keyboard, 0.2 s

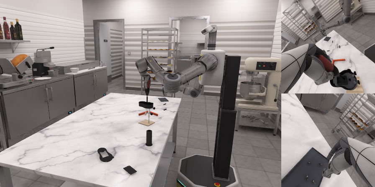R 299 617 2346, 0 100 0, -24 0 97, 3, tips 17 37 122, 19 65 124, 7 47 80, -11 44 72. L 54 342 1577, 2 100 4, -28 4 -96, 29, tips 16 -32 133, 26 -76 135, 7 -77 135, -11 -72 131. Base. Camera 1424, 0 24 97, 100 0 0

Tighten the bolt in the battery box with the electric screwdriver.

L> f3 x15 thumb 0 0 1
